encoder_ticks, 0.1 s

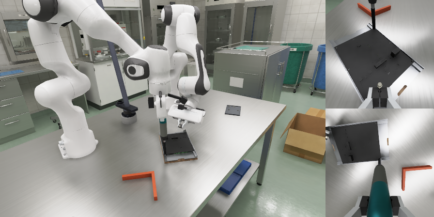R joints 18 -9 13 147 3 42 -16, 438 -132 221, 0 1 -100, 70 -71 -1, 31. L joints 20 17 13 150 124 40 14, 381 66 65, 14 -78 -61, -98 -19 3, 2. Camera 964 -655 585, -64 65 -41, 73 69 -5
2258,1949,2194,3716,2085,2522,1862,31,2271,2241,2201,3752,3459,2508,2204,2

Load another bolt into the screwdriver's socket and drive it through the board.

2257,1952,2195,3716,2080,2524,1866,0,2280,2303,2198,3719,3499,2546,2131,0
